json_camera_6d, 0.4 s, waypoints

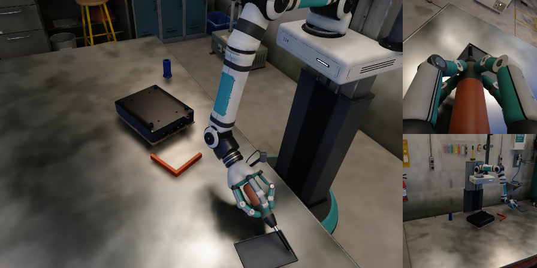R 176 212 842, 50 82 -28, -83 54 11, 30, tips 0 -22 146, 21 -6 145, 13 20 146, -14 20 146, -22 -6 146. Base. Camera 773, 2 -76 -65
{"arm": {"position": [0.176, 0.212, 0.842], "rotation": [-0.241, -0.176, -0.954, -0.834, 0.541, 0.111], "gripper": 0.030, "thumb": [0.000, -0.022, 0.146], "index": [0.021, -0.006, 0.145], "middle": [0.013, 0.020, 0.146], "ring": [-0.014, 0.020, 0.146], "little": [-0.022, -0.006, 0.146]}, "base": [0.000, 0.000, 0.000]}

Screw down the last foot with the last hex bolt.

{"arm": {"position": [0.167, 0.200, 0.845], "rotation": [-0.494, 0.020, -0.869, -0.704, 0.577, 0.414], "gripper": 0.015, "thumb": [-0.002, -0.003, 0.136], "index": [0.001, 0.001, 0.133], "middle": [-0.007, -0.005, 0.126], "ring": [0.004, -0.010, 0.123], "little": [0.008, 0.010, 0.123]}, "base": [0.000, 0.000, -0.001]}
